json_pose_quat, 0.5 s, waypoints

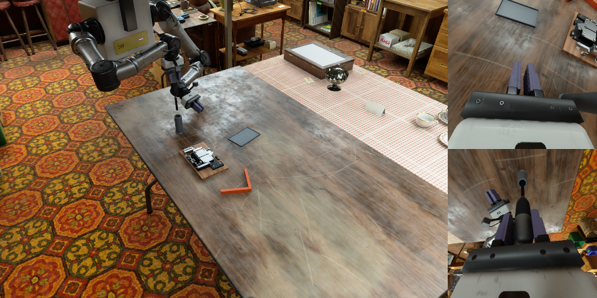R 423 -17 318, -3 1 -100, -28 -96 0, 32. L 433 128 84, 89 8 -45, 9 -100 0, 10. Base. Camera 1646 -971 1083, -54 57 -62, 74 68 -2
{"right": {"position": [0.423, -0.017, 0.318], "rotation": [0.002, -0.990, 0.139, 0.015], "gripper": 0.032}, "left": {"position": [0.433, 0.128, 0.084], "rotation": [0.022, -0.851, -0.039, -0.523], "gripper": 0.010}, "base": [0.000, 0.000, 0.000]}

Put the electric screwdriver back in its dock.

{"right": {"position": [0.423, -0.016, 0.309], "rotation": [0.003, -0.990, 0.139, 0.016], "gripper": 0.000}, "left": {"position": [0.433, 0.127, 0.085], "rotation": [0.015, -0.851, -0.042, -0.523]}}
